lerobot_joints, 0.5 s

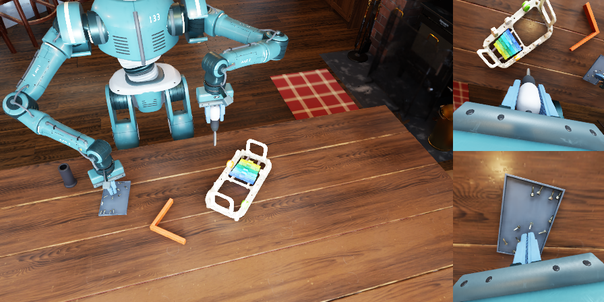R joints 54 41 -82 94 61 -76 39, 432 -191 18, 0 0 -100, 27 -96 0, 2. L joints 83 49 -75 112 89 -101 62, 421 197 279, -1 0 -100, 0 -100 0, 34. Torso joints 438. Base. Camera 1309 -23 1074, -66 20 -72, 26 96 2
{"right_j1.pos": 53.7, "right_j2.pos": 40.7, "right_j3.pos": -82.2, "right_j4.pos": 93.7, "right_j5.pos": 61.3, "right_j6.pos": -76.0, "right_j7.pos": 38.9, "right_grip.pos": 2, "left_j1.pos": 82.7, "left_j2.pos": 48.7, "left_j3.pos": -74.6, "left_j4.pos": 111.9, "left_j5.pos": 89.4, "left_j6.pos": -101.1, "left_j7.pos": 62.4, "left_grip.pos": 31, "t1.pos": 438.4, "forward.pos": 0.0, "left.pos": 0.0, "turn_left.pos": 0.0}

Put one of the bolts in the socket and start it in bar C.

{"right_j1.pos": 54.3, "right_j2.pos": 41.1, "right_j3.pos": -81.8, "right_j4.pos": 94.6, "right_j5.pos": 61.9, "right_j6.pos": -76.9, "right_j7.pos": 39.0, "right_grip.pos": 0, "left_j1.pos": 82.7, "left_j2.pos": 48.7, "left_j3.pos": -74.6, "left_j4.pos": 111.9, "left_j5.pos": 89.5, "left_j6.pos": -101.2, "left_j7.pos": 62.4, "left_grip.pos": 0, "t1.pos": 438.5, "forward.pos": -0.1, "left.pos": -0.2, "turn_left.pos": 0.0}
